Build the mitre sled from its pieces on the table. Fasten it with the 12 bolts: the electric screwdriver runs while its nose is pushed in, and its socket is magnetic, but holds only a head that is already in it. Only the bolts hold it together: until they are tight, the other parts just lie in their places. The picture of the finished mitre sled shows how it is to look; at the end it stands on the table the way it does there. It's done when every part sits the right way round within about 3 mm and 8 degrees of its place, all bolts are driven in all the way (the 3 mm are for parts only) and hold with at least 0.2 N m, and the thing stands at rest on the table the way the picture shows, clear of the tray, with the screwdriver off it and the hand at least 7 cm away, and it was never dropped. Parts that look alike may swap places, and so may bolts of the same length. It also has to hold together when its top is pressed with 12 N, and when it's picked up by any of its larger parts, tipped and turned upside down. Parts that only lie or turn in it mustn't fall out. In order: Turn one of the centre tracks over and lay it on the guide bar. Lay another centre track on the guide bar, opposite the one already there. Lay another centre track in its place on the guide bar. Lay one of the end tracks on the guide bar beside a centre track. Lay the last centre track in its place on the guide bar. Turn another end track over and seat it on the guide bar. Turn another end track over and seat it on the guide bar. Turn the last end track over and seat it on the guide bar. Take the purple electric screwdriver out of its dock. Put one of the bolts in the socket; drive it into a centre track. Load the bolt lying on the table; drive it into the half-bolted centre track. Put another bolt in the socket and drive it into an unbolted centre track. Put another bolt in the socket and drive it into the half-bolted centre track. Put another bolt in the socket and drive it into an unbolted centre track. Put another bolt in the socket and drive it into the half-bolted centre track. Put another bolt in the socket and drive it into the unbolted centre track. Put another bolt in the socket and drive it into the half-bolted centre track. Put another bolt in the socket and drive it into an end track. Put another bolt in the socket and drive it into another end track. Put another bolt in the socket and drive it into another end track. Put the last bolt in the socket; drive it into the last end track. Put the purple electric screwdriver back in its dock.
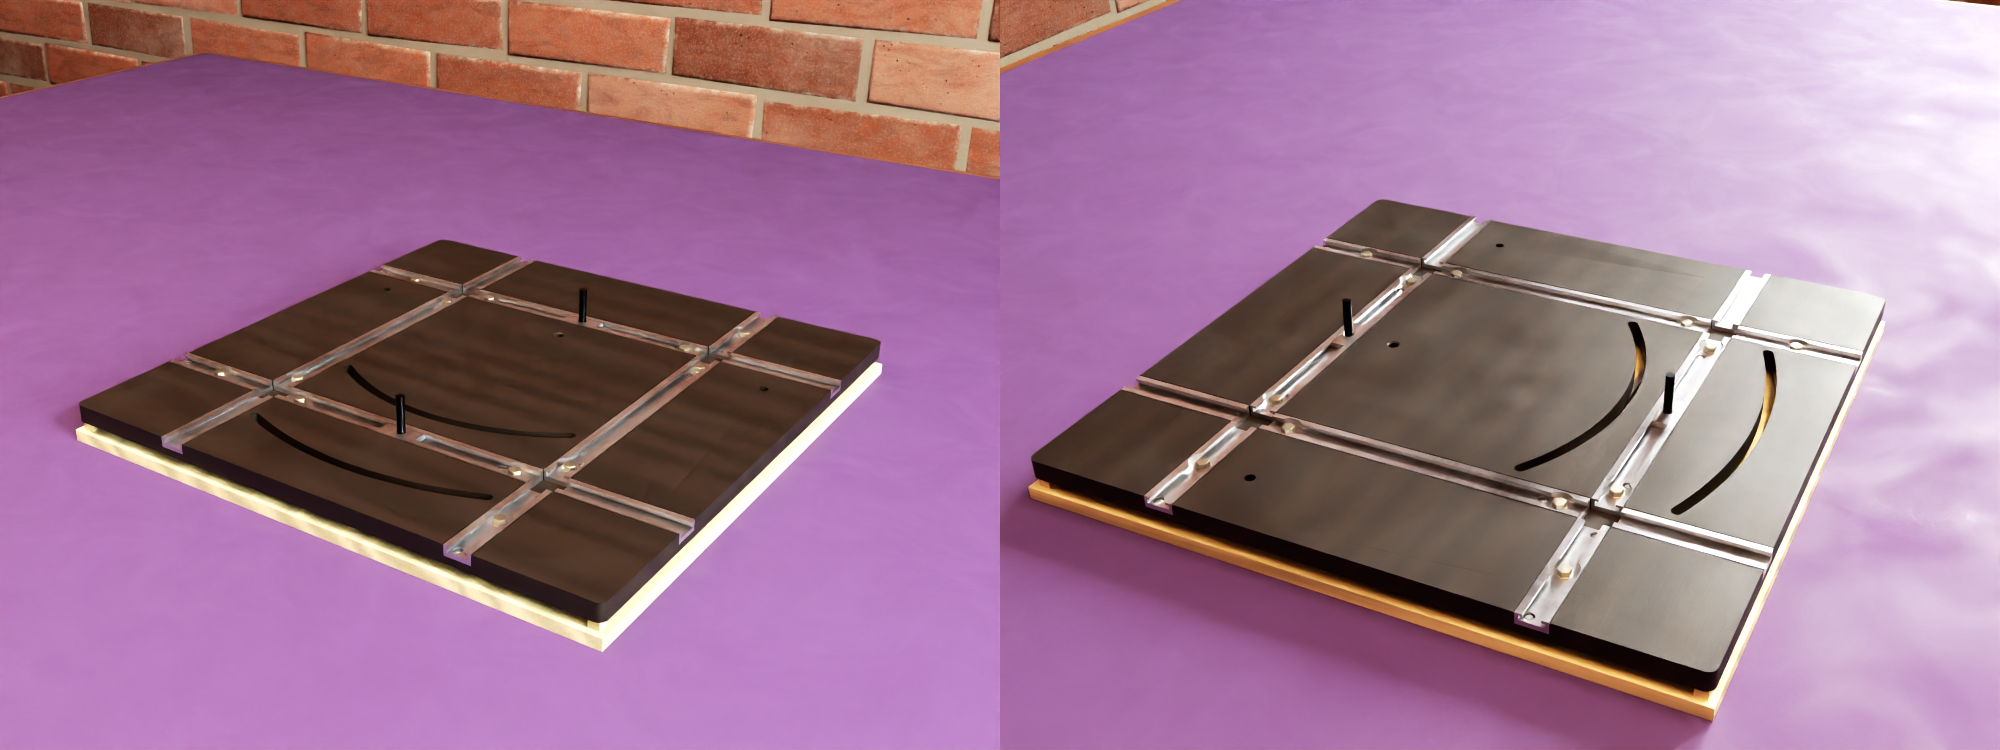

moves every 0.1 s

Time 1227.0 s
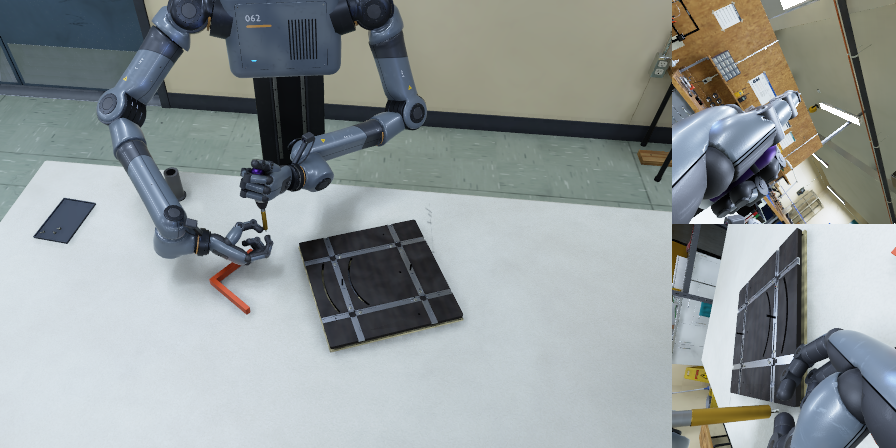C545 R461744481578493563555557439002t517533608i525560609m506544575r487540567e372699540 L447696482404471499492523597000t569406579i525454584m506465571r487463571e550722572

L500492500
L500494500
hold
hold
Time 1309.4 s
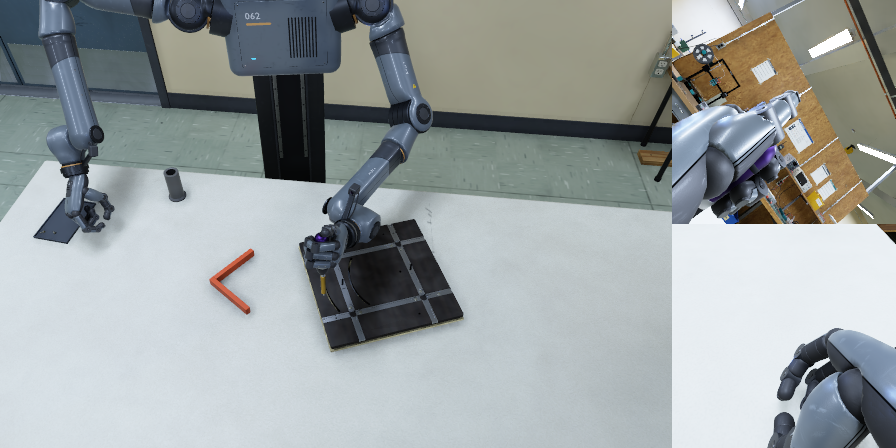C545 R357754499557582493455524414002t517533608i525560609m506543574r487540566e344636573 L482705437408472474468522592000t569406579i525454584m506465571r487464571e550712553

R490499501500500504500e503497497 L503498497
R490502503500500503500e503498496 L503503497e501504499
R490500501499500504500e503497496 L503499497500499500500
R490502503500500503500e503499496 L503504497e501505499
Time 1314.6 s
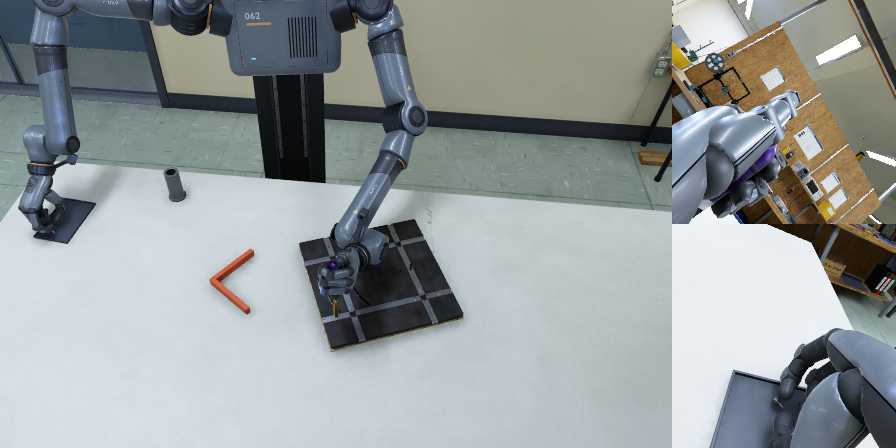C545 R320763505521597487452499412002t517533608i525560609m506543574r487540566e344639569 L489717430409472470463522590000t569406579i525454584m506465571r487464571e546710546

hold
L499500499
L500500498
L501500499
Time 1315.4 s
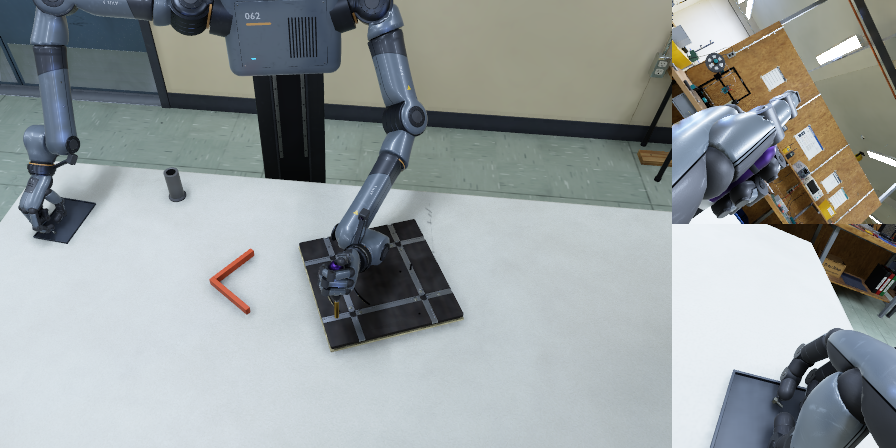C545 R320763505521597487452499412002t517533608i525560609m506543574r487540566e344639569 L489718430409472470463522590000t569406579i525454584m506465571r487464571e546710546

L498500500
L498501498
hold
L501501499
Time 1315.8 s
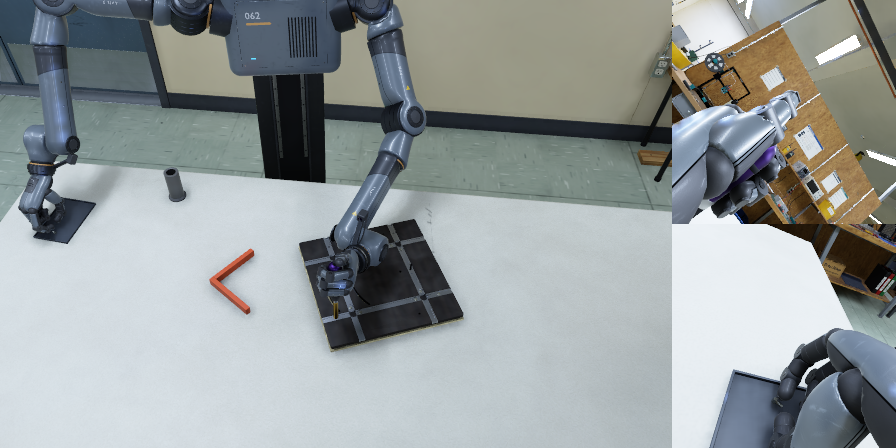C545 R320763505521597487452499412002t517533608i525560609m506543574r487540566e344639569 L488718429409472470463523590000t569406579i525454584m506465571r487464571e545710545

L503501500
L502501501
L501500502
L499500501
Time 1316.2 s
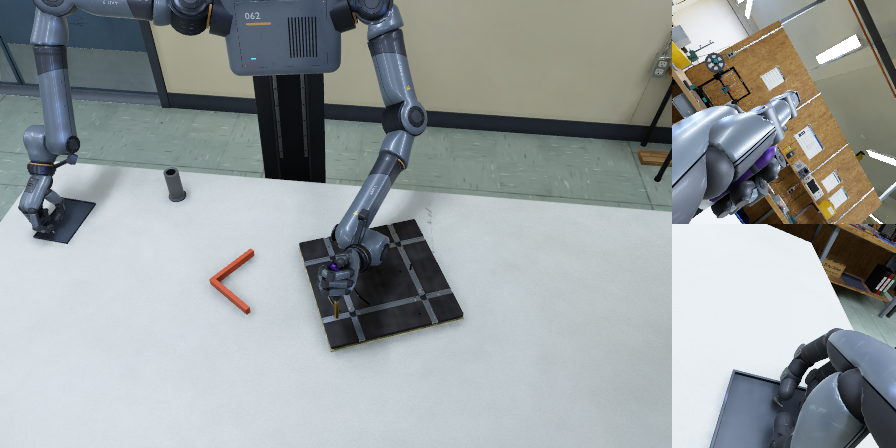C545 R320763505521597487452499412002t517533608i525560609m506543574r487540566e344639569 L489718430409472470463523590000t569406579i525454584m506465571r487464571e546710546

hold
hold
L500500499
L501499499
hold
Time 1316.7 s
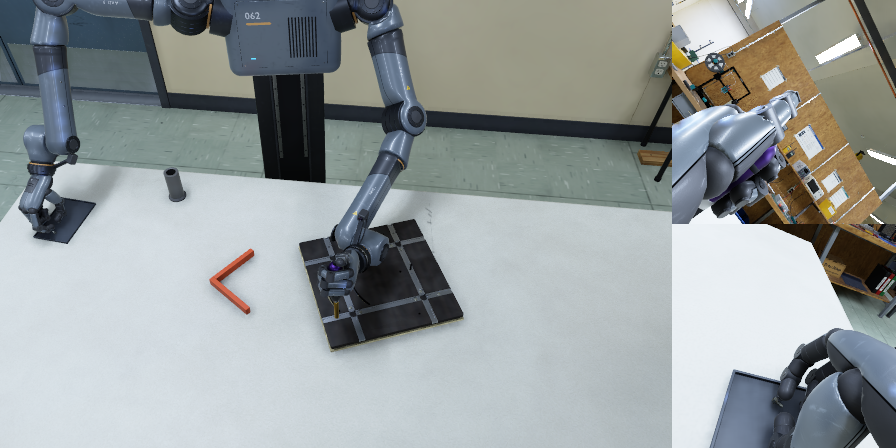C545 R320763505521597487452499412002t517533608i525560609m506543574r487540566e344639569 L489718429409472470463522590000t569406579i525454584m506465571r487464571e545710546

hold
hold
L500500501
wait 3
Le494504503
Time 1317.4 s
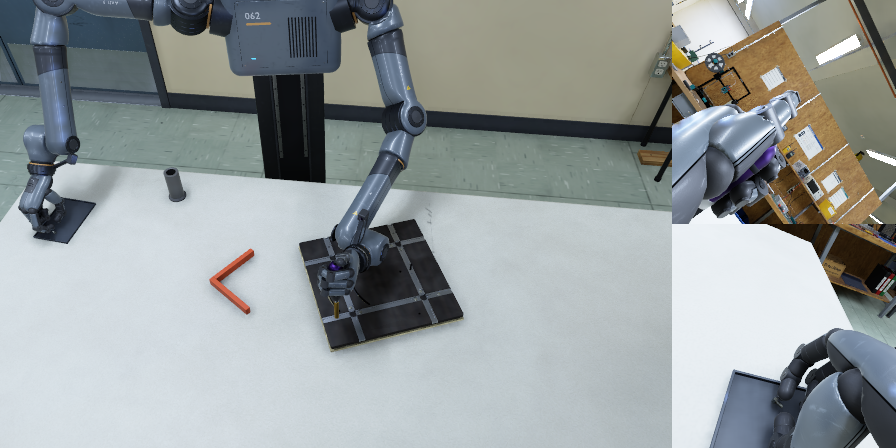C545 R320763505521597487452499412002t517533608i525560609m506543574r487540566e344639569 L489718430409472470463523590000t569406579i525454584m506465571r487464571e546710546

L500501500
L500503501
L500504501
L500505500
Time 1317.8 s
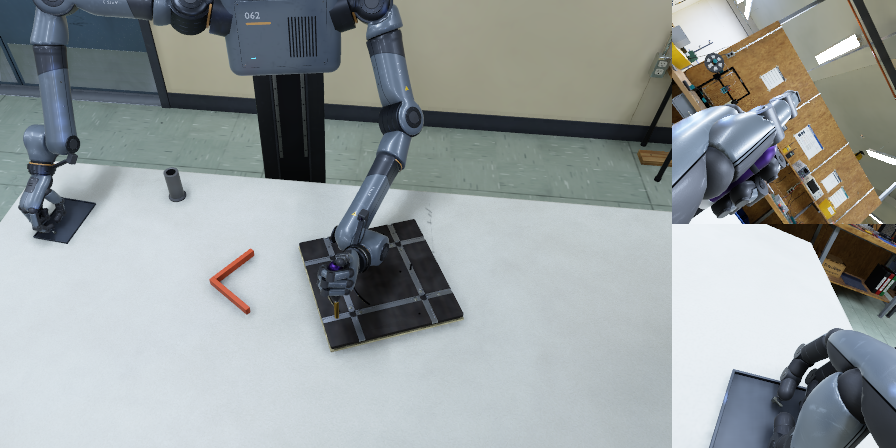C545 R320763505521597487452499412002t517533608i525560609m506543574r487540566e344639569 L489718430409472470463523590000t569406579i525454584m506465571r487464571e544711546

L501505500
L501505501
L501505501
L501505500
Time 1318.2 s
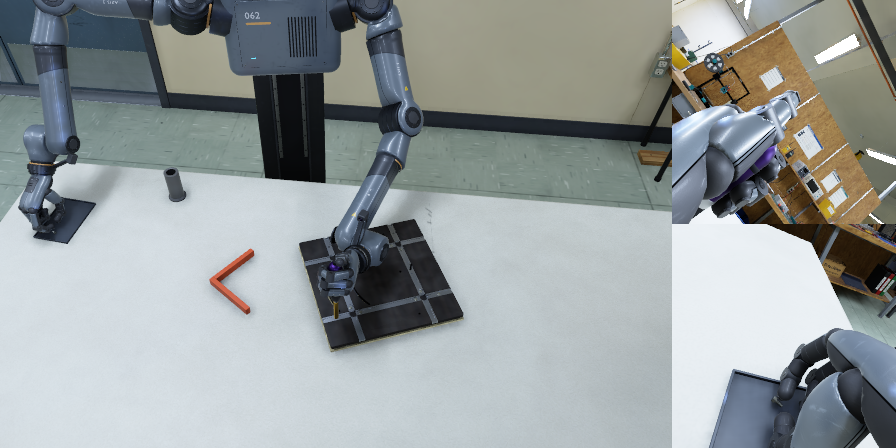C545 R320763505521597487452499412002t517533608i525560609m506543574r487540566e344639569 L488719430409472470463523590000t569406579i525454584m506465571r487463571e544711546

L501506500
hold
hold
L502506499
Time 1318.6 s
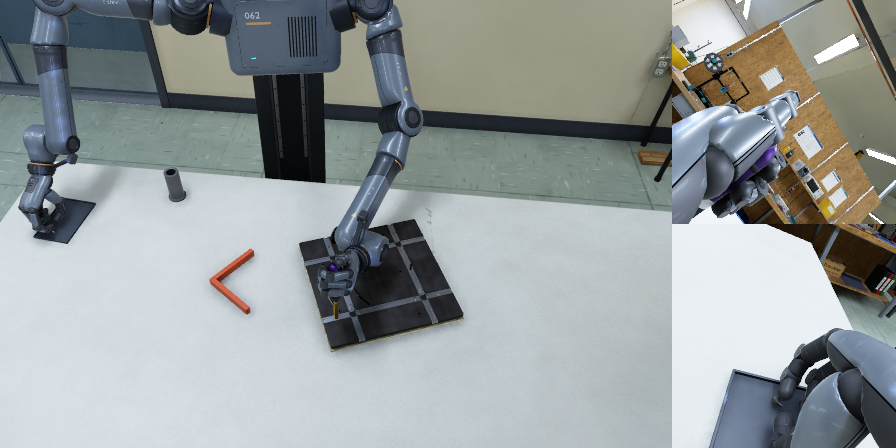C545 R320763505521597487452499412002t517533608i525560609m506543574r487540566e344639569 L488719430409473470464524590000t569406579i525454584m506465571r487463571e543711546

L502506499502499500500
L501506499504499500500
hold
L502507500503500500500
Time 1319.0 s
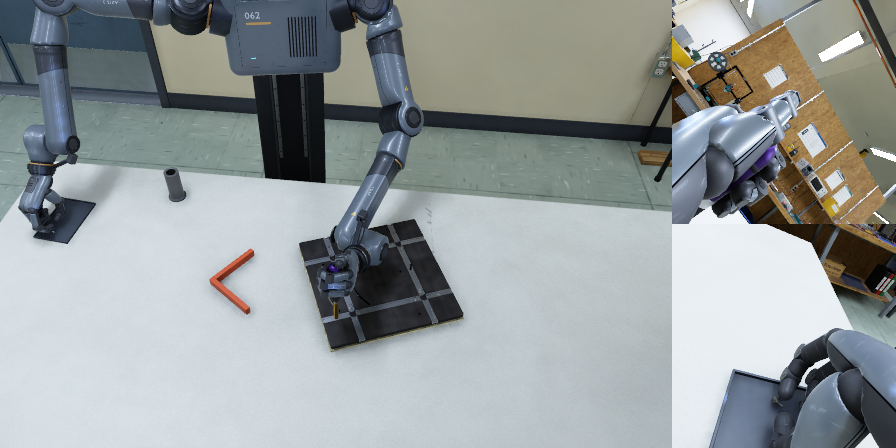C545 R320763505521597487452499412002t517533608i525560609m506543574r487540566e344639569 L488720430408474469463522590000t569406579i525454584m506465572r487463572e544711547

L502507500503500500500
L502507500503500500500
hold
hold
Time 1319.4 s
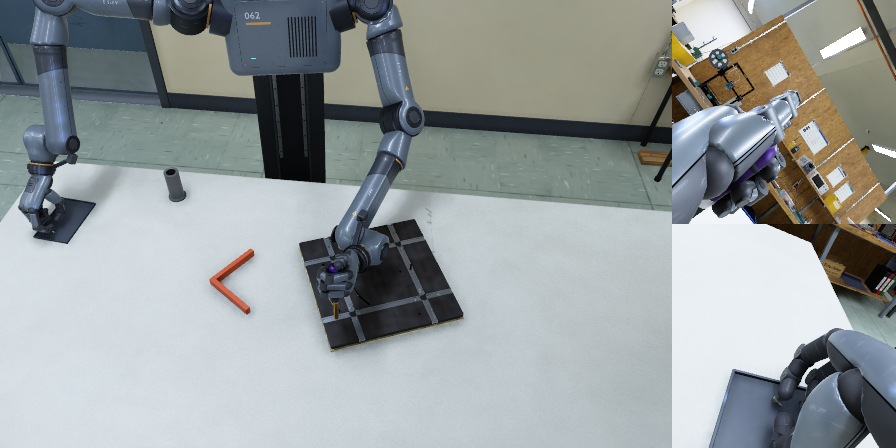C545 R320763505521597487452499412002t517533608i525560609m506543574r487540566e344639569 L488720430408475470464521591000t569406579i525454584m506465572r487463572e544711547

hold
hold
hold
hold
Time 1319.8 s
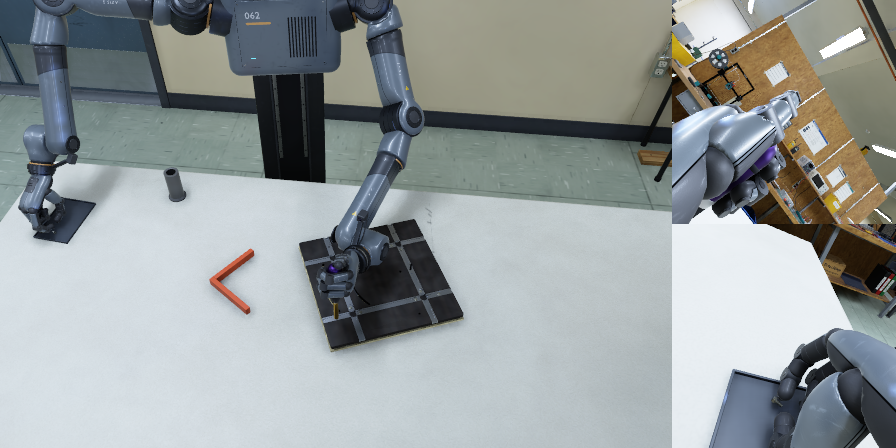C545 R320763505521597487452499412002t517533608i525560609m506543574r487540566e344639569 L488720430408475470464521591000t569406579i525454584m506465572r487463572e544711547

L502507500
hold
hold
hold
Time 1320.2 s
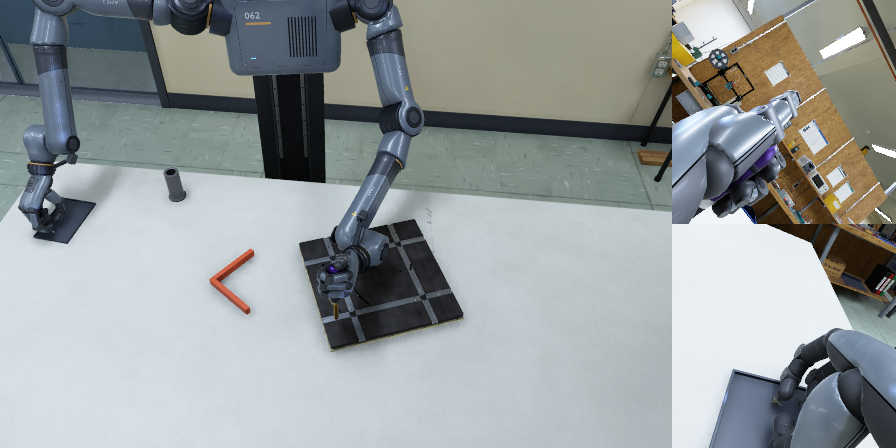C545 R320763505521597487452499412002t517533608i525560609m506543574r487540566e344639569 L488720430408475470464521591000t569406579i525454584m506465572r487463572e544711546

L503507501
hold
hold
L502507500
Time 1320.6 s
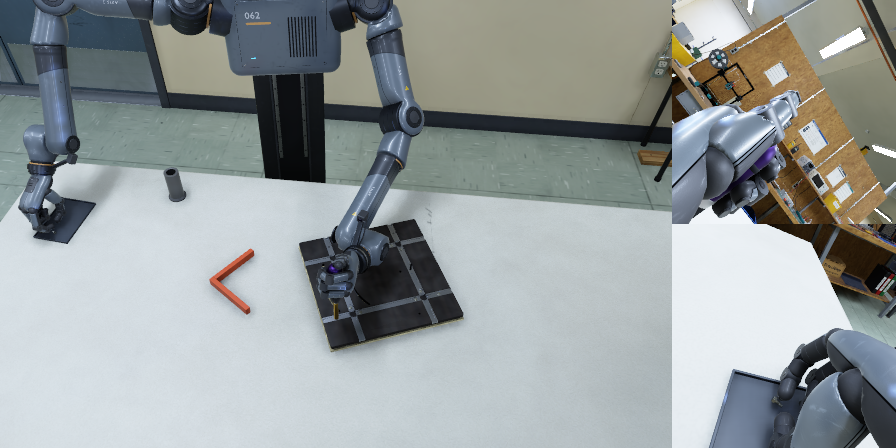C545 R320763505521597487452499412002t517533608i525560609m506543574r487540566e344639569 L488720430408475470464521591000t569406579i525454584m506465572r487463572e544711547

hold
hold
L503507500
hold
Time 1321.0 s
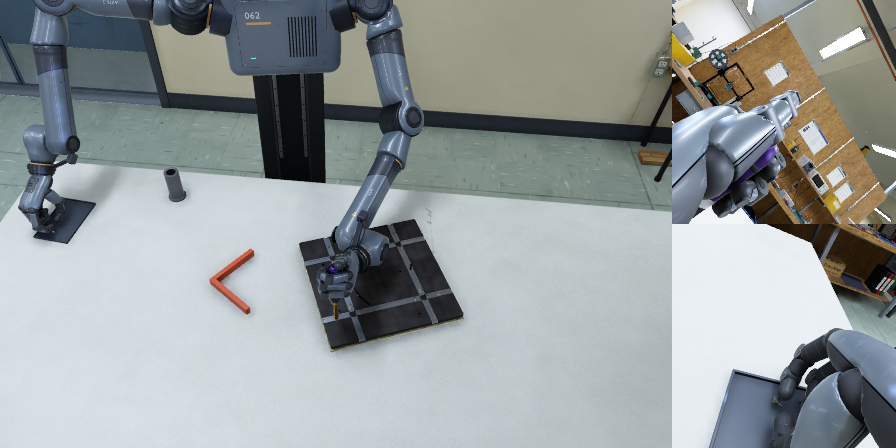C545 R320763505521597487452499412002t517533608i525560609m506543574r487540566e344639569 L488720430408475470464521591000t569406579i525454584m506465572r487463572e544711546

hold
L502508500
hold
Li500500498m500499500r500499500
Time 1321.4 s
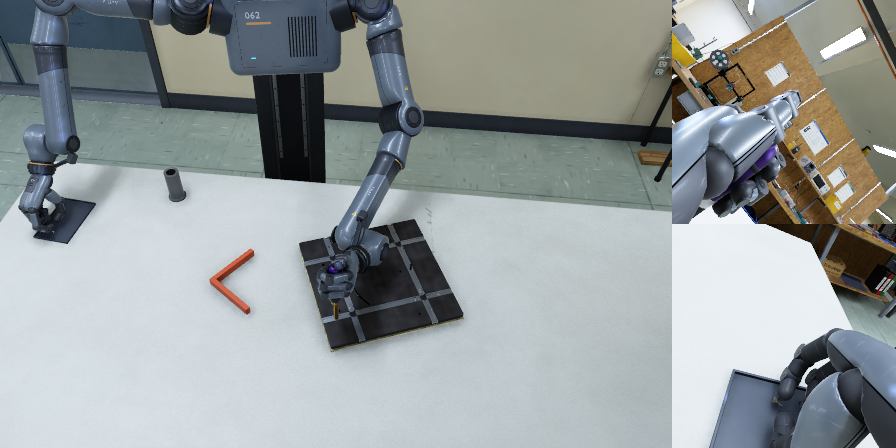C545 R320763505521597487452499412002t517533608i525560609m506543574r487540566e344639569 L488721430408475469464521591000t570406579i525453584m506465572r487463572e544711546

Lr500499500
Li500501497m500499495r500500496
Li500500498m500498500r500499499
L502507500502499502500
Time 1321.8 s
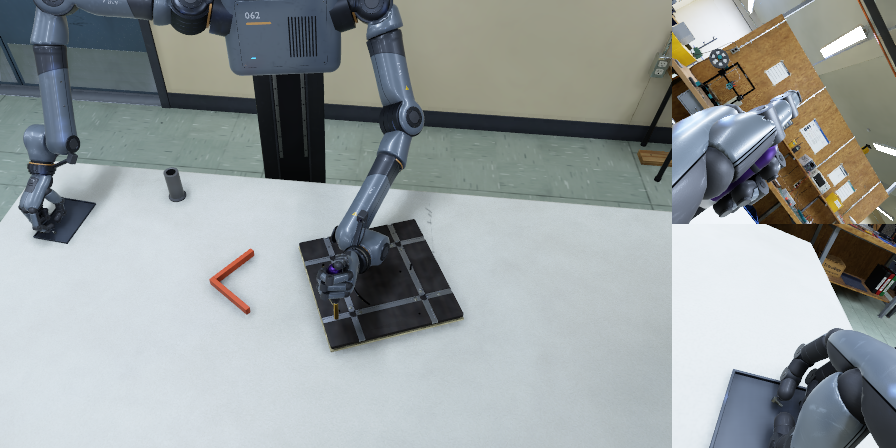C545 R320763505521597487452499412002t517533608i525560609m506543574r487540566e344639569 L488721430408476469464521591000t570406579i525453584m506464574r487462573e544711546

Lm500498500
Lm500499498
Lm500499499r500499499
hold
Li500502496m500500494r500501495
Lm500500492r500501493
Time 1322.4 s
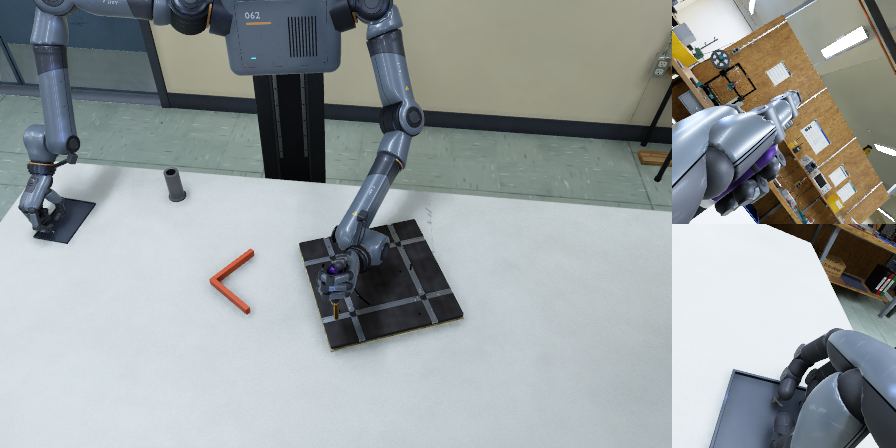C545 R320763505521597487452499412002t517533608i525560609m506543574r487540566e344639569 L488721430408476469464521591000t570406579i525452585m506464574r487461574e544711547

hold
hold
Lm500499495r500500496
hold
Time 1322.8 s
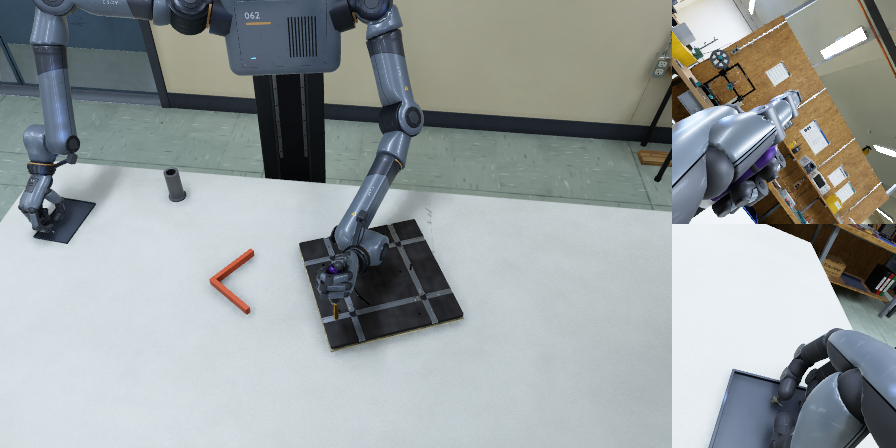C545 R320763505521597487452499412002t517533608i525560609m506543574r487540566e344639569 L488721430408475469464521591000t570406579i525453584m506465572r487463572e544711547

Li500501498
hold
Lm500498496
hold
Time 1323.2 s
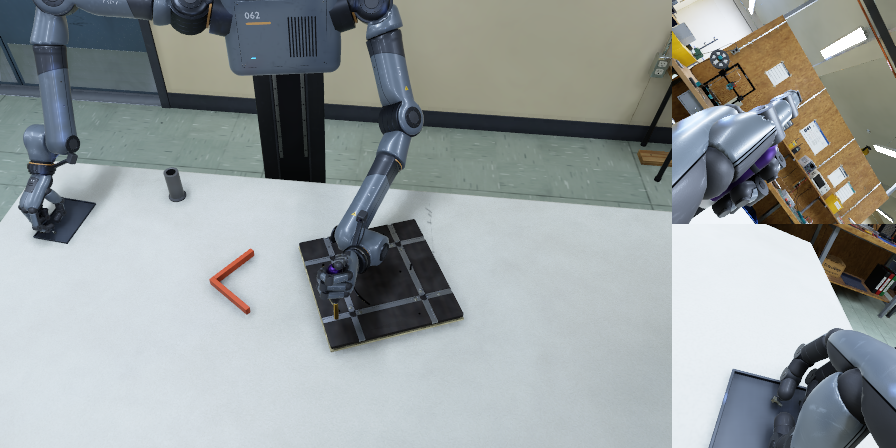C545 R320763505521597487452499412002t517533608i525560609m506543574r487540566e344639569 L488721430408475469464521591000t570406579i525454584m506465572r487463572e544711546

hold
hold
hold
hold
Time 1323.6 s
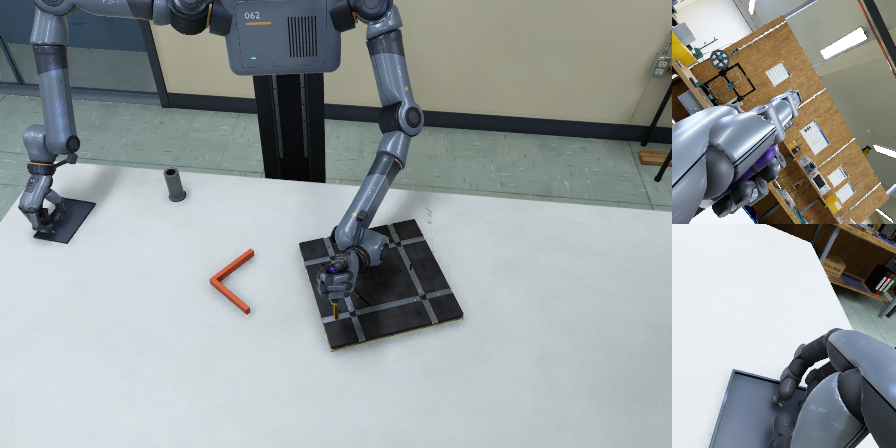C545 R320763505521597487452499412002t517533608i525560609m506543574r487540566e344639569 L488721430408475469464521591000t570406579i525453584m506465572r487463572e544711547

hold
hold
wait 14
R500501498500502500500
R500501497500504500500
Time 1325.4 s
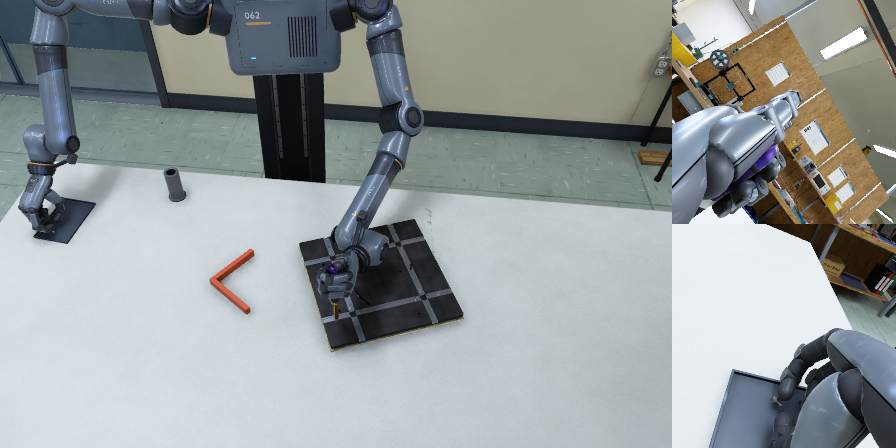C545 R320763505521597487451499413002t517533608i525560609m506543574r487540566e344639568 L488721430408475469464521591000t570406579i525453584m506465572r487463572e544711547

R499502496500506500500
R498502495501507501500
R498502495501507501500
R499502495500508500500
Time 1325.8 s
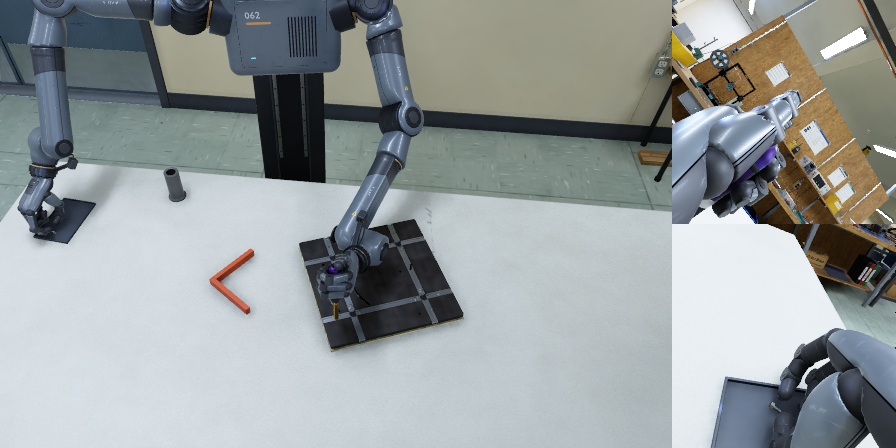C545 R319764503519597485442499418002t517533608i525560609m506543574r487540566e345640566 L488721430408475469464521591000t570406579i525453584m506465572r487463572e544711547

R500503496500506500500
R500503497501503500500
R500503499
R500503499
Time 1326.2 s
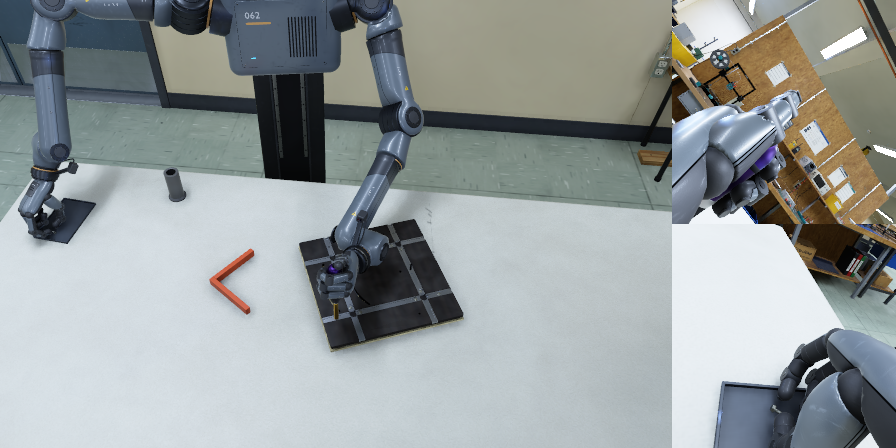C545 R319765502519597484437500422002t517533608i525560609m506543574r487540566e345640563 L488721430408475469464521591000t570406579i525453584m506465572r487463572e544711547

R500505499
R501505499
R500504499
R500504499
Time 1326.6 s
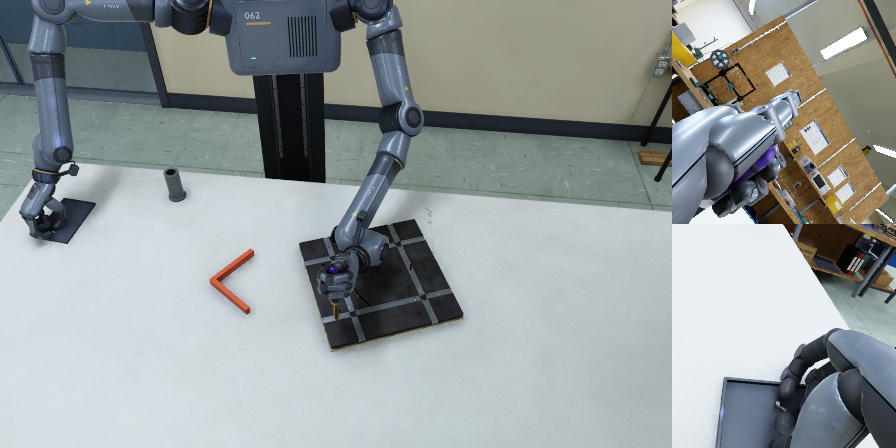C545 R319767502519597484437500422002t518533607i525560609m506543574r487540566e345641562 L488721430408475469464521591000t570406579i525453584m506465572r487463572e544711547

R500500499
hold
R500500499
hold
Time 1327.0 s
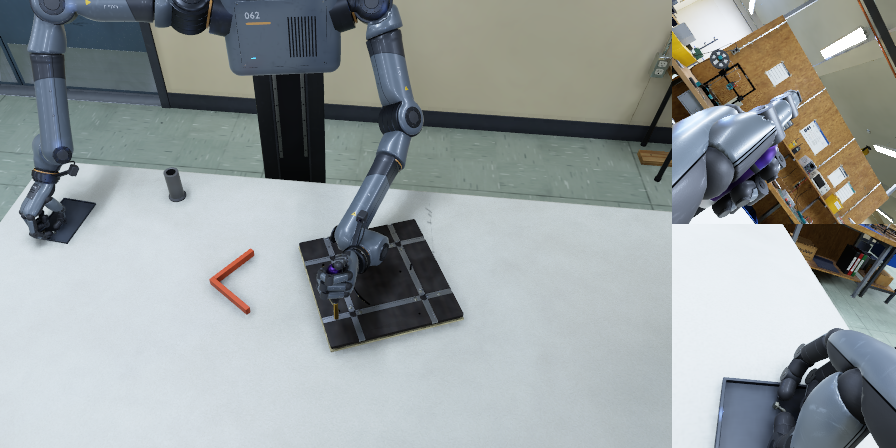C545 R319767502519597485437500422002t517533607i525560609m506543574r487540566e345641562 L488721430408475469464521591000t570406579i525454584m506465572r487463572e544711547

hold
hold
Rt500505500i500495500
hold
Ri500495500
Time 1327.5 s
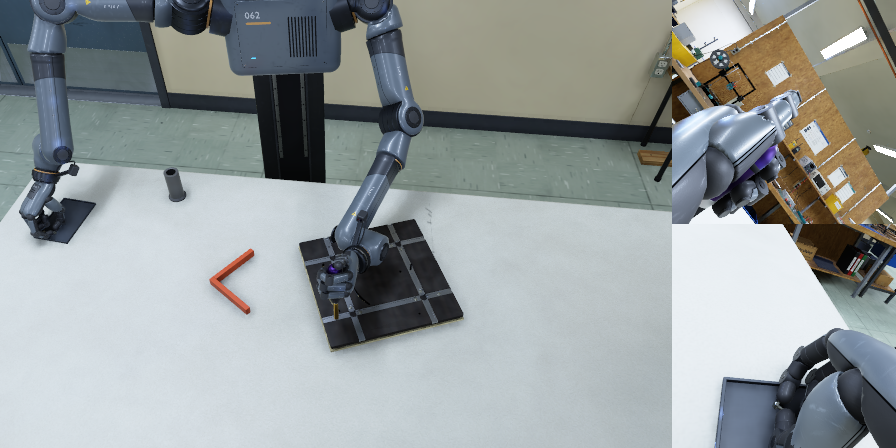C545 R319767502519597485437500422000t517537608i525556609m506543574r487540566e345641562 L488721430408475469464521591000t570406579i525454584m506465572r487463572e544711547

R500500499t500503500i500495500
Rt500503500i500495500
Rt500503500
Rt500501500i500499500
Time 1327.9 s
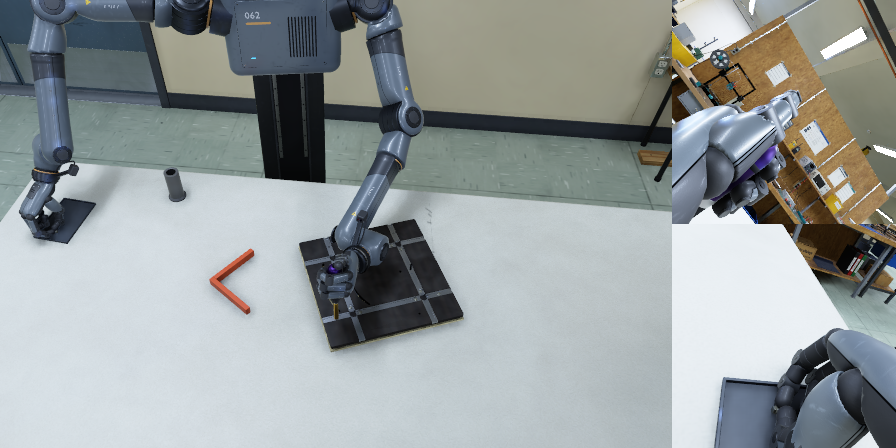C545 R319766502519597484437500422000t517539608i524552610m506543574r487540566e345641562 L488721430408475469464521591000t570406579i525454584m506465572r487463572e544711547

Rt500501499i500498498
Rt501503497i500495496m500500497r500500497
Rt501505497i500494496
Rt501504498i500496497m500500497r500500497
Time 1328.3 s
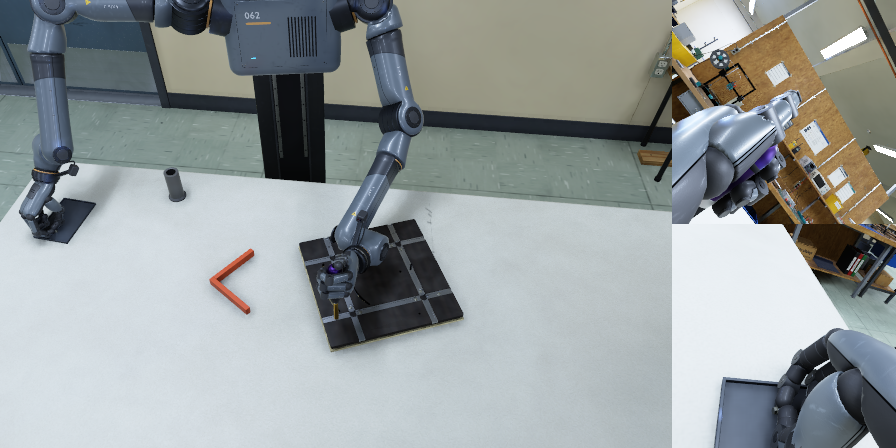C545 R319767502519597484437500422000t517540607i524551609m506543572r487540564e345641562 L488721430408475469464521591000t570406579i525454584m506465572r487463572e544711547

Rt501503499i500497498m500500497r500500497
Rm500500497r500500497
Rm500500497
Rm500501498r500501498
hold
